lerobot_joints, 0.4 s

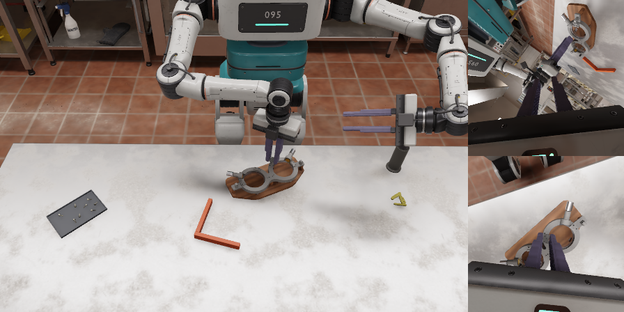R joints 76 12 -82 91 -103 95 -76, 432 1 72, 0 0 -100, 45 89 0, 15. L joints 96 50 -110 65 -6 91 124, 479 183 267, -29 -92 -27, 71 -1 -70, 26. Torso joints 316. Base. Camera 1245 -138 984, -67 2 -74, 2 100 0
{"right_j1.pos": 76.2, "right_j2.pos": 12.0, "right_j3.pos": -82.3, "right_j4.pos": 90.9, "right_j5.pos": -103.3, "right_j6.pos": 95.1, "right_j7.pos": -76.1, "right_grip.pos": 12, "left_j1.pos": 96.3, "left_j2.pos": 50.2, "left_j3.pos": -110.0, "left_j4.pos": 64.8, "left_j5.pos": -6.0, "left_j6.pos": 91.2, "left_j7.pos": 124.1, "left_grip.pos": 21, "t1.pos": 315.8, "forward.pos": 0.0, "left.pos": 0.0, "turn_left.pos": 0.0}

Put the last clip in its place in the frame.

{"right_j1.pos": 75.3, "right_j2.pos": 12.0, "right_j3.pos": -83.1, "right_j4.pos": 90.4, "right_j5.pos": -104.3, "right_j6.pos": 94.0, "right_j7.pos": -76.4, "right_grip.pos": 10, "left_j1.pos": 96.3, "left_j2.pos": 50.2, "left_j3.pos": -110.0, "left_j4.pos": 64.8, "left_j5.pos": -5.9, "left_j6.pos": 91.2, "left_j7.pos": 124.0, "left_grip.pos": 21, "t1.pos": 315.8, "forward.pos": -0.1, "left.pos": 0.0, "turn_left.pos": 0.0}
